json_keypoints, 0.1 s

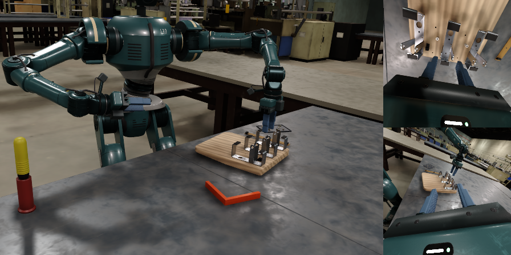R 443 -145 1021, -6 99 -11, 81 11 57, 49. L 497 348 905, 0 1 -100, -44 90 1, 45. Base. Camera 1533 -563 1353, -83 46 -33, 47 88 5
{"right": {"points": [449.3, -264.4, 1033.9, 414.6, -149.0, 1001.2, 470.5, -141.6, 1040.4]}, "left": {"points": [496.6, 347.5, 1024.8, 482.6, 377.6, 905.0, 511.3, 319.3, 904.6]}, "base": [0.0, 0.0, 0.000]}

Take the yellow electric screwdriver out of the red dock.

{"right": {"points": [449.5, -264.5, 1034.7, 415.0, -149.1, 1002.1, 470.9, -141.7, 1041.3]}, "left": {"points": [496.8, 347.5, 1038.8, 482.7, 377.6, 919.0, 511.3, 319.3, 918.6]}, "base": [0.1, 0.0, 0.000]}
